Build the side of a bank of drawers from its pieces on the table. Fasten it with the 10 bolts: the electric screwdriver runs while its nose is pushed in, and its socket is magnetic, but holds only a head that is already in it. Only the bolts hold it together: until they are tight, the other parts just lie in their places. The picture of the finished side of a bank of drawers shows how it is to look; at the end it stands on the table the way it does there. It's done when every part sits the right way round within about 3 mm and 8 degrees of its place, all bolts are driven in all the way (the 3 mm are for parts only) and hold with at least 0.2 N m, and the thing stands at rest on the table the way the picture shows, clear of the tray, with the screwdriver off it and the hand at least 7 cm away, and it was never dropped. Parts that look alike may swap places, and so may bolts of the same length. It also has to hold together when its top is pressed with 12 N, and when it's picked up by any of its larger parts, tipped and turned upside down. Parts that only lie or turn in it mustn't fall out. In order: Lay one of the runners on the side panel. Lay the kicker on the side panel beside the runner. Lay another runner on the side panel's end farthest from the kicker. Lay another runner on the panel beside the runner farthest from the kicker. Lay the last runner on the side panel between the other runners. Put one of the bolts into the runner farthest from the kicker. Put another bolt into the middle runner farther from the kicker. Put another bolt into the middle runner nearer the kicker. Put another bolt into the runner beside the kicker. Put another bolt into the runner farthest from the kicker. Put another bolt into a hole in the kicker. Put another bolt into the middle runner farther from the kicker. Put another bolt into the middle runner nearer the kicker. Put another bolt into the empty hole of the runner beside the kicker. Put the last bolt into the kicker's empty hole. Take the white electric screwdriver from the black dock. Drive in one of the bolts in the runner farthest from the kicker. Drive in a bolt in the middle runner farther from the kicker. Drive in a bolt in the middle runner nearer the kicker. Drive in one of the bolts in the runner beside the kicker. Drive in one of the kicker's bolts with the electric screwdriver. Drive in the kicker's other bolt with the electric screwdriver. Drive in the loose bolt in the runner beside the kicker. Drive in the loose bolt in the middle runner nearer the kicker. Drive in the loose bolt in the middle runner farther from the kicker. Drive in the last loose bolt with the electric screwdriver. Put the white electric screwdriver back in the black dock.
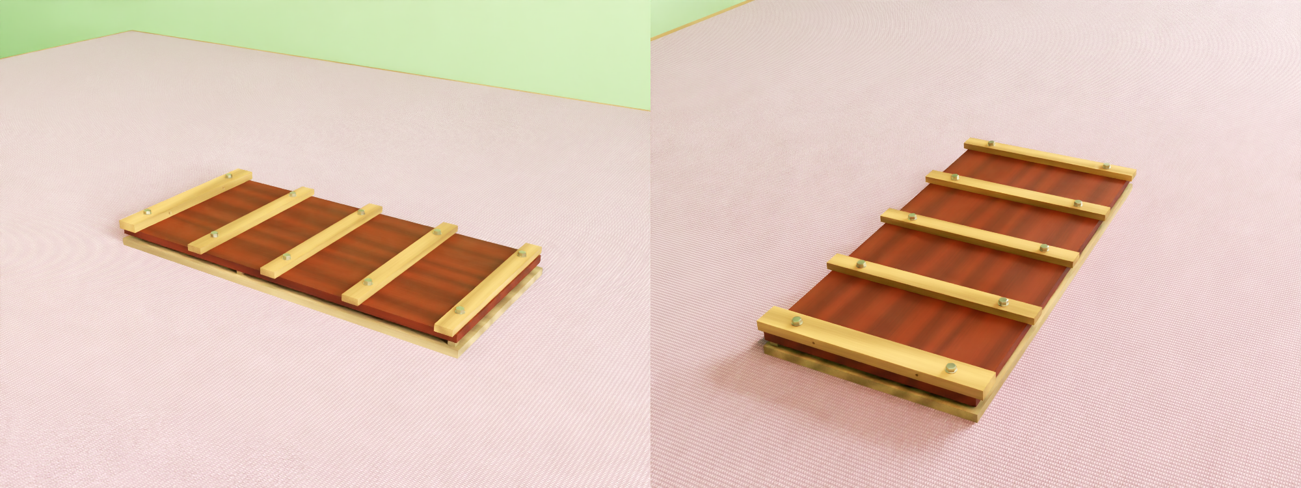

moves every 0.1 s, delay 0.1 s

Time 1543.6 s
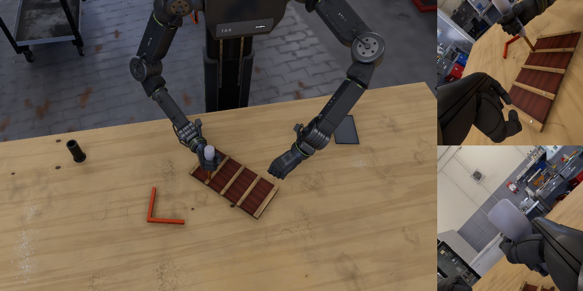C557 R502762400593495463463487408000t530555585i516530559m505529559r493525555l482524553e430740491 L550772397500600501590500543004t515473590i515448592m505464562r491466556l482467550e609687453

hold
hold
hold
hold
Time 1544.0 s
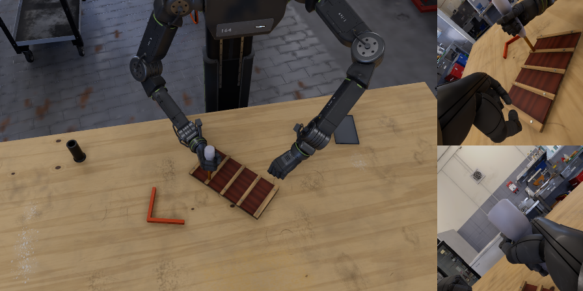C557 R502762400593495463463487408000t530555585i516530559m505529559r493525556l482525554e430740491 L550772397500600501590500543004t515473590i515448592m505464562r491466556l482467550e609687453

hold
hold
R499502502
hold
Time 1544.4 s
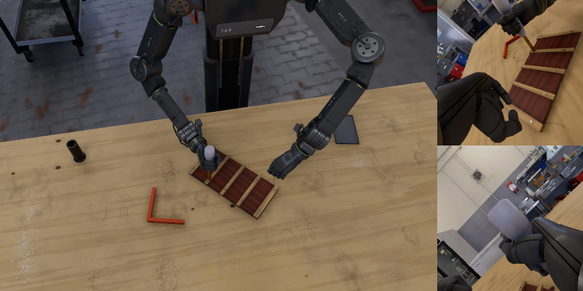C557 R502762400593495463463487408000t530555585i516530559m505529559r493525556l482525554e430740491 L550772397500600501590500543004t515473590i515448592m505464562r491466556l482467550e609687453

hold
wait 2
R499502501
R499501501
R499500501
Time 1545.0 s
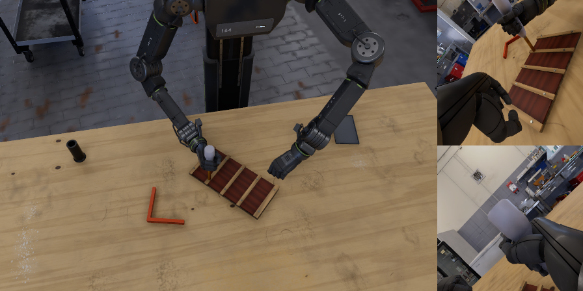C557 R502762400593495463463487408000t530555585i516530559m505529559r493525556l482525554e430740491 L550772397500600501590500543004t515473590i515448592m505464562r491466556l482467550e609687453

R498499501500500498500
R495498500501500495500r498511487
R490497499501500492500
R485496498502500488500
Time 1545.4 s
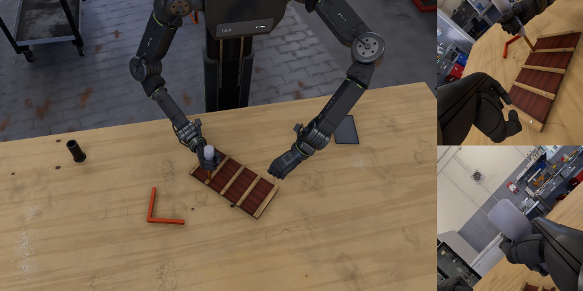C557 R502762400593494463463488408000t530555585i516530559m505529559r493525556l482525554e430740491 L550772397500600501590500543004t515473590i515448592m505464562r491466556l482467550e609687453

R480496498503500485500
R476498497503500482500
R474500496503500480500
R475501496503500481500r499511487
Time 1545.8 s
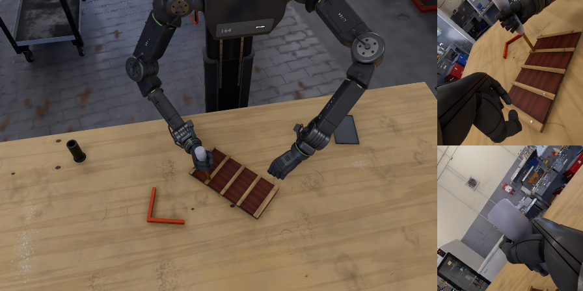C557 R495760399591480463462497408000t530555585i516530559m505529559r492525556l482524554e427738489 L550772397500600501590500543004t515473590i515448592m505464562r491466556l482467550e609687453

R477502496503500483500
R481501497503501486500
R485499499502501489500l500509484
R490495500
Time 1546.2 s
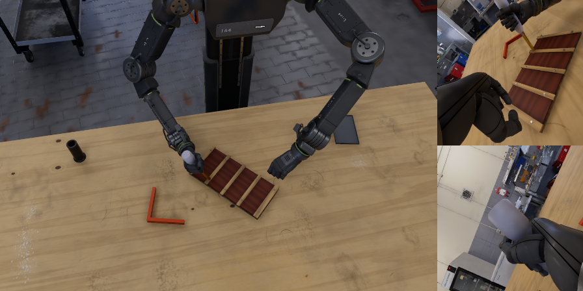C557 R487760397584463462462509408000t530555585i516530559m505529559r492525556l482524554e425737487 L550772397500600501590500543004t515473590i515448592m505464562r491466556l482467550e609687453

R493491500500500497500
R495488500
R495489501
R496492501i502509487
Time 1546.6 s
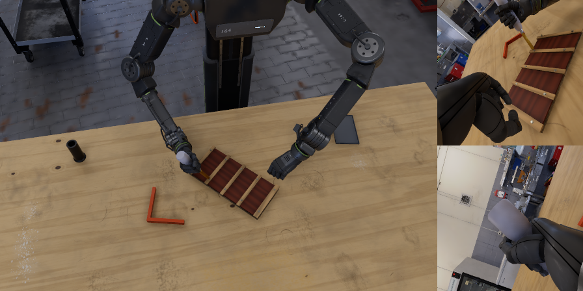C557 R484757396582458461463512408000t530555585i516530559m505529559r492525556l482525554e424736487 L550772397500600501590500543004t515473590i515448592m505464562r491466556l482467550e609686453

hold
R500497500
hold
hold
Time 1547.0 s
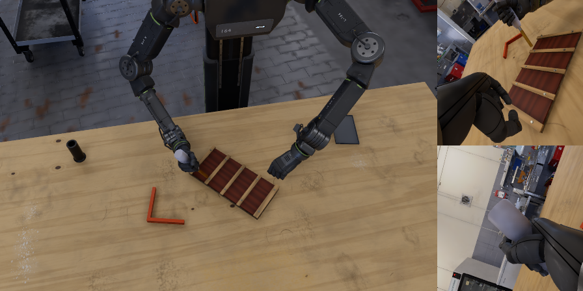C557 R483756396582458461463512408000t530555585i517530559m505529559r492525556l482525554e423735487 L550772397500600501590500543004t515473590i515448592m505464562r491466556l482467550e609686453

hold
hold
hold
hold
hold
hold
hold
hold
hold
hold
hold
hold
Rr499511488
hold
hold
hold
hold
hold
hold
hold
hold
Rr499511487
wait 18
Ri501509487
hold
hold
hold
hold
R501498503499500503500 L499499501498500502500
R501496505498501506500 L499498501496501505500
R501494507497502510500 L498498501493501510500
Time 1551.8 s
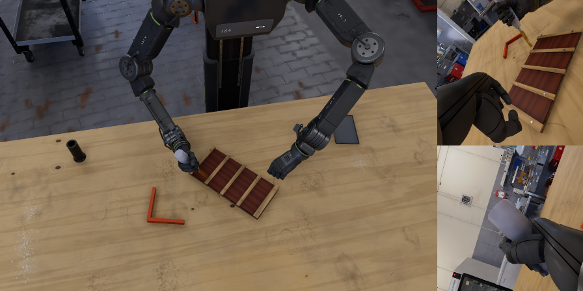C557 R483755396582458461462512408000t530555585i516530559m505529559r493525556l482525554e423735487 L550772397499600500590501543004t515473590i515448592m505464562r491466556l482467550e609687454

R503492510495502513500 L497497501491501513500
R504492515495502517500 L497497501489501515500
R505491518495502519500 L498496501487501517500
R506493522497503519500 L497497501485500517500
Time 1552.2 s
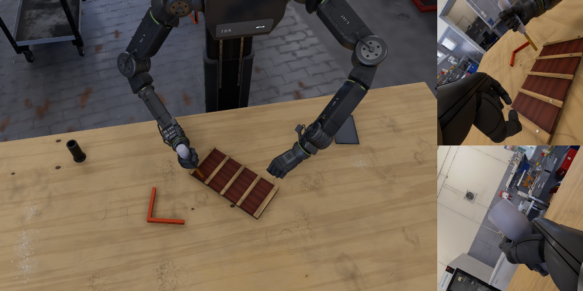C557 R484754399587469461459501409000t530555585i516530559m505529559r493525556l482525554e420734491 L548772397486599491590517541004t515473590i515448592m505464562r491466556l482467550e614695460

R507495524498503518500 L497497501485499517500
R507500522500503515500 L496498501484497517500
R505504519501502512500 L496498501484495516500
R504508513501501507500 L495499502484492515500
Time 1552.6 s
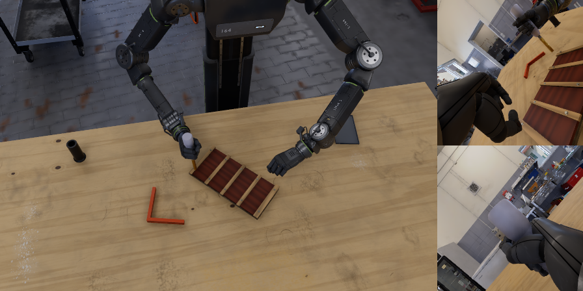C557 R486753407590488458457489410000t530555585i516530559m505529559r493525556l482525554e418733500 L546770396466590474583542536004t515473590i515448592m505464562r491466556l482467550e617710471

R502509508 L493499502485490514500
R501508504500500501500 L492499502486487512500
R501505502 L492499502488484510500
R501502502500500501500 L491500503491481506500
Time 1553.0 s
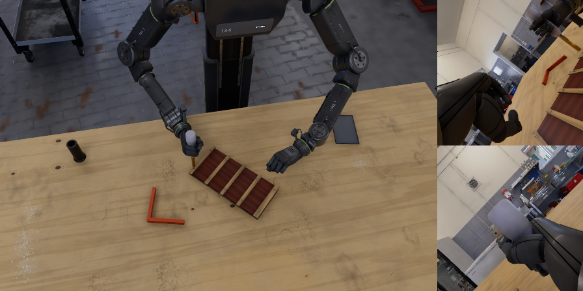C557 R487756410590494457457488411000t530555585i516530559m505529559r493525556l482525554e419733503 L544769396456577454571561535004t515473590i515448592m505464562r491466556l482467550e613725484

L491500503493480503500
R500500501 L490500503497480500500
Ri502509487 L490499503501480498500
L489499503506482495500
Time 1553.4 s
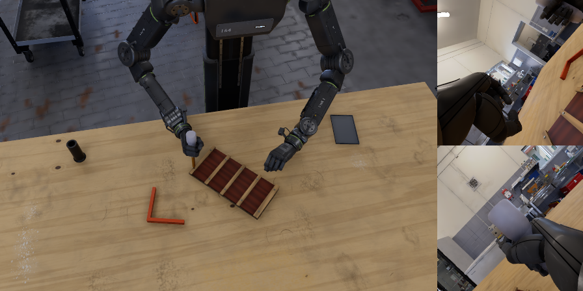C557 R487757410590494457457487411000t530555585i516530559m505529559r493525556l482525554e419734503 L541769396465570438558568544004t515473590i515448592m505464562r491466556l482467550e607735494

L489499503509484492500
L489500503513488490500
L490501504515491489500
L491501504518496489500
